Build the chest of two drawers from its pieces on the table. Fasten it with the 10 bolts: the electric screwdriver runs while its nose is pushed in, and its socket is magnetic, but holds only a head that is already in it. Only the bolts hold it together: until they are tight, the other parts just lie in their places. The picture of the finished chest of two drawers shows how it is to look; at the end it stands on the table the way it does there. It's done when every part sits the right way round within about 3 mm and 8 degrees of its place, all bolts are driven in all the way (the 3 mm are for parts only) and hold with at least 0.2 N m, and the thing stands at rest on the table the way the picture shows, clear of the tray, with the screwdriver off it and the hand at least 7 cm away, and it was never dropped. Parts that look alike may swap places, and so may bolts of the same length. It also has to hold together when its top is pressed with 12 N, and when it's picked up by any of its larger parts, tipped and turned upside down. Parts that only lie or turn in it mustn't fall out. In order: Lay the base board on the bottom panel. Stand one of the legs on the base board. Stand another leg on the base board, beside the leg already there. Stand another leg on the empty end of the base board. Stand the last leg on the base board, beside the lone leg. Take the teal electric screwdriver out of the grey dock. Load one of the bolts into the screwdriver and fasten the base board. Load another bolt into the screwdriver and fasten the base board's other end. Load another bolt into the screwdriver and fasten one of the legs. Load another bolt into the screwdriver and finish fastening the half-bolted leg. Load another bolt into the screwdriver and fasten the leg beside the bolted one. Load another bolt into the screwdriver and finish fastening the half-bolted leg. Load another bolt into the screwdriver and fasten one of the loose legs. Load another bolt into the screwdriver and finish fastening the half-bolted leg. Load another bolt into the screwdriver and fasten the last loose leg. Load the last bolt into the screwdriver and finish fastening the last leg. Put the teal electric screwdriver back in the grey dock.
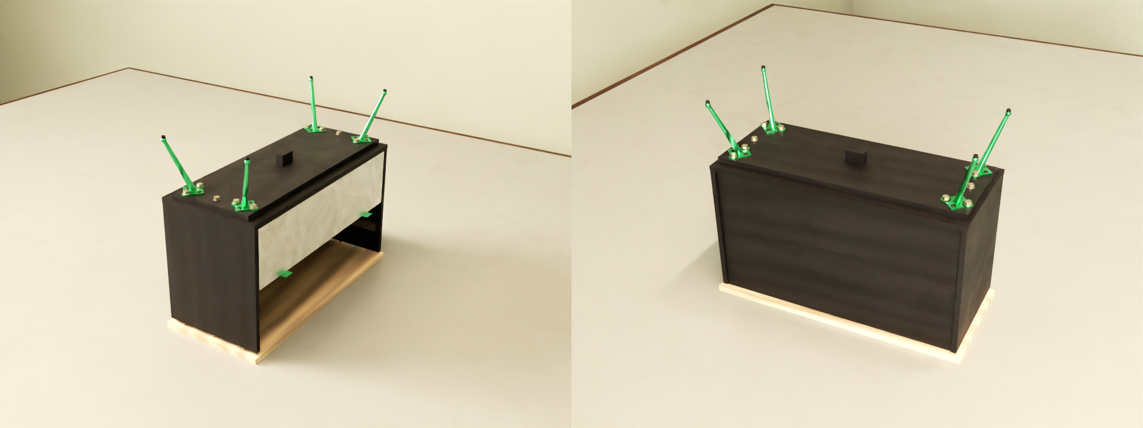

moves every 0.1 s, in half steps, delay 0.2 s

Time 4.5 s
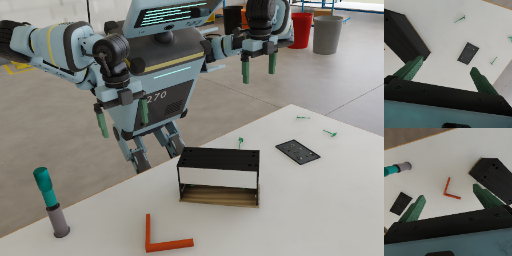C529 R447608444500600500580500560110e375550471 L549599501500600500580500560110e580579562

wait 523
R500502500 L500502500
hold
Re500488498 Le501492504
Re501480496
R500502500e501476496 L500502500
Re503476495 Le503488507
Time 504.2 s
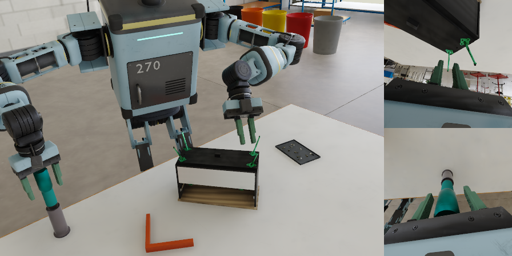C529 R389644425499600500430499429070e341579484 L533631452508576435599504517022e583588542

R500500500500500500460
R500500500500500500460
R500500500500500500460
R500500500500500500463
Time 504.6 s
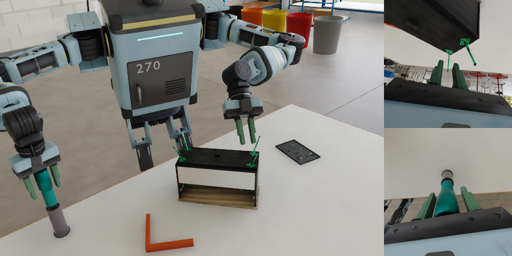C529 R389644425499600500430499429043e341579484 L533631452508576435599504517022e583588542

R498500498
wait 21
R498498498
R500496498
R500486498
R498472498
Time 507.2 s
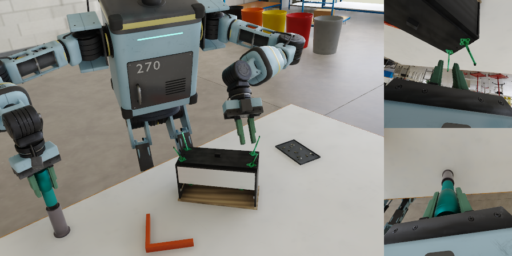C529 R389644425500600501430500429037e341579484 L533631452508576435599504517022e583588542

R498456500
R498442502
R500430500e498476502
R502422498
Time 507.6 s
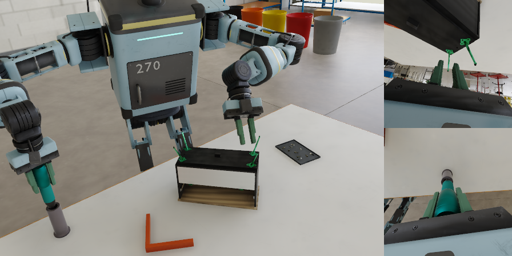C529 R388637425499600500430499429037e340577485 L533631452508576435599504517022e583588542

R502420500
R502422500
R508428502
R520440504
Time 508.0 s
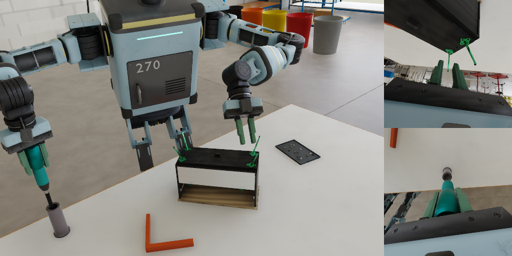C529 R389621425499600500430500429037e340572484 L533631452508576435599504517022e583588542

R534458505
R544476505
R544488503
R534494503
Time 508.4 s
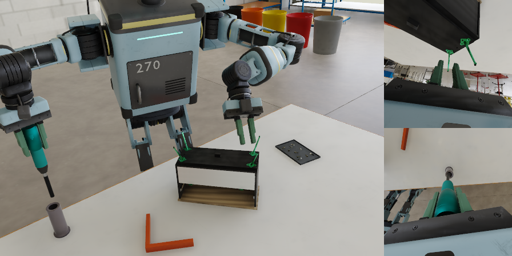C529 R394609426499600500430500429037e344570481 L533631452508576435599504517022e583588542

R520496502
hold
hold
hold
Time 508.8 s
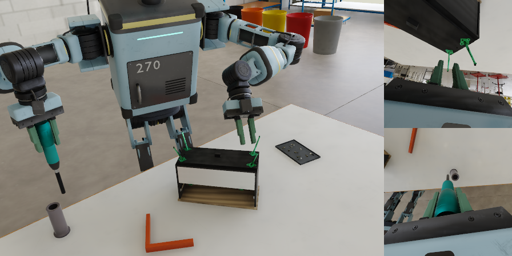C529 R400609426499600500430499429037e346570479 L533631452508576435599504517022e583588542

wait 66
L500492500
L498472500
L498454502
L497446503
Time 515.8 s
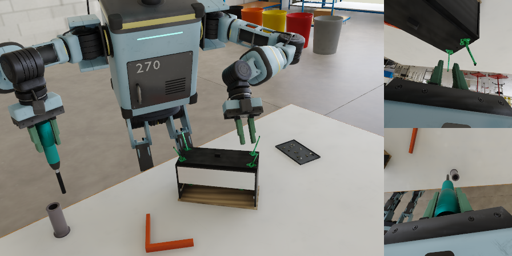C529 R400609426499600500430500429037e346570479 L533630452508576435599504517022e583587542

L499456504
L500476500
hold
L500500500
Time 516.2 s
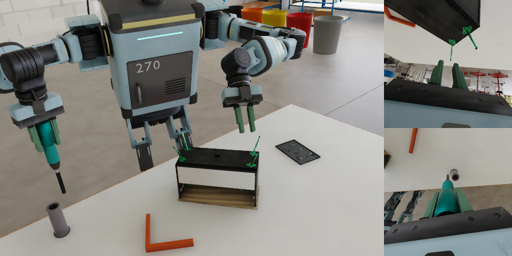C529 R400609426499600500430500429037e346570479 L533620452508575435599504517022e584582541

hold
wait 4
B500501502
B501504513
B503509531
